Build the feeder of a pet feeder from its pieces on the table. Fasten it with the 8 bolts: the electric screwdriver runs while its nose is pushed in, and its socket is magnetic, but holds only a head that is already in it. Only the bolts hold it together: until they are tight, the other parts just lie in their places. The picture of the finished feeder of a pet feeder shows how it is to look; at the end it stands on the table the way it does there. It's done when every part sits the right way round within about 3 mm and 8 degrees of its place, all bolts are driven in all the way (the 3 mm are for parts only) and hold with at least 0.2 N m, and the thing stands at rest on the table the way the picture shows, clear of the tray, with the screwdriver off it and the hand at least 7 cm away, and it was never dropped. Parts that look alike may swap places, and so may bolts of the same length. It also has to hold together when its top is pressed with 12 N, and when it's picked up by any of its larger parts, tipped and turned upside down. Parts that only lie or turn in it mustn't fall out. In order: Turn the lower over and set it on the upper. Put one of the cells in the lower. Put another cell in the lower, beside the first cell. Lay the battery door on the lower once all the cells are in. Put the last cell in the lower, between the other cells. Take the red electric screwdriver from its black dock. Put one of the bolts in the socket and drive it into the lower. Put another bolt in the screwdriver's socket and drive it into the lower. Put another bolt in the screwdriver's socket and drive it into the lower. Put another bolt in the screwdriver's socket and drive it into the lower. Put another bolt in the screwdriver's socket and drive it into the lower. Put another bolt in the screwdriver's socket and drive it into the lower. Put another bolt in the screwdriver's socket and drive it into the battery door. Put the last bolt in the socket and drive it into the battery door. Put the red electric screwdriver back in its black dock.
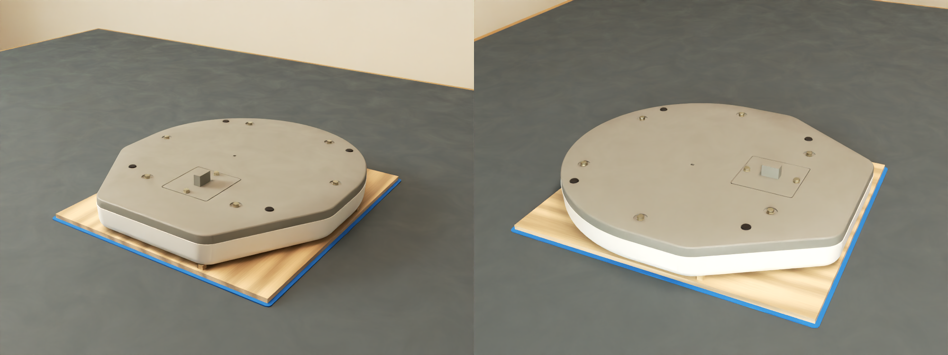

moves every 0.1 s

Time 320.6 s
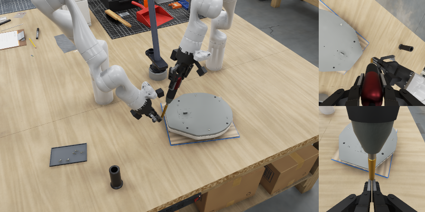C542 R498714471550583524545500411002e416586476 L514676478470594484439468427034e571578559

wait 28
R500501500500500500514
R500501500500500500504
hold
hold
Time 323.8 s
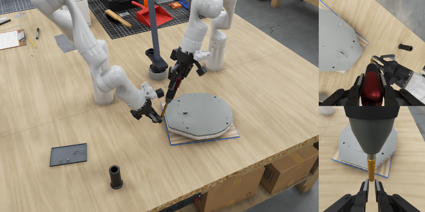C542 R498714471550583524545499411009e415586475 L513676478469594484439468427034e571578559

hold
hold
hold
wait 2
R498496499
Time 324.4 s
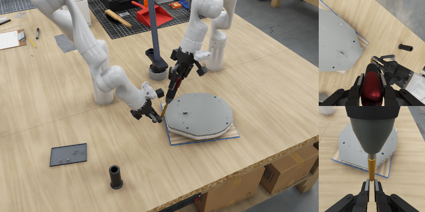C542 R498714471550583524545500411010e416586475 L513676478469594484439468427034e571578559

R495490497
R488482493501502501500 L502495501
R481478492503505501500 L506491502
R478481491505510502500 L519492504501499498500
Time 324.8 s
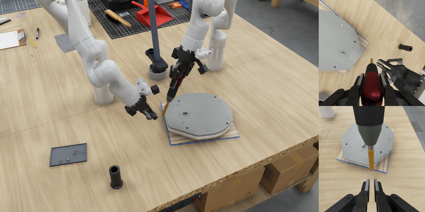C542 R492706468550583524540502408010e413582482 L515674479469594484439468427034e571577560

R478488493507514504500 L532498507502499495500
R480494494508516505500 L545503508503500493500
R483497495509516505500 L550504508504500493500
R485500496509516505500 L554505509504500492500
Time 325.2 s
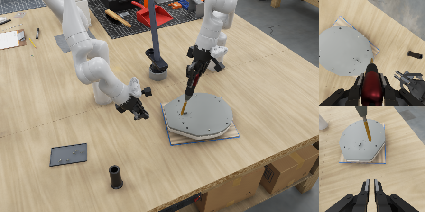C542 R484704466549584522517516403010e412578489 L534675482479597489437478425034e575576562

R485502495508516505500 L555505509504500492500
R486504497508516504500 L554504509504500492500
R486505496508517504500 L554505509505500492500
R486505496508517505500 L554505510505500492500
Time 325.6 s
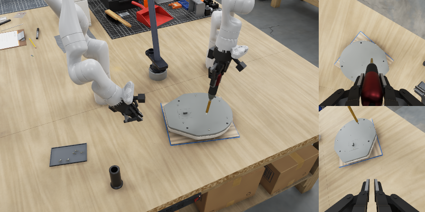C542 R478705464549585520492528404010e412577491 L557678486490599495435490425034e579575564

R486504496508517505500 L553505508504500492500
R487504498508517504500 L546511506503500493500
R486504497507517504500 L534519506503500494500
R485504497507516504500 L519522504
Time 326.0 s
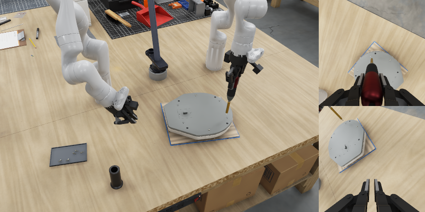C542 R472707463549585518467537413010e413577492 L575684488500600499435499424034e581575563

R485503497508516504500 L507518501
R486504497508517504500 L501509500
R487505497508517504500
R487505497508517504500
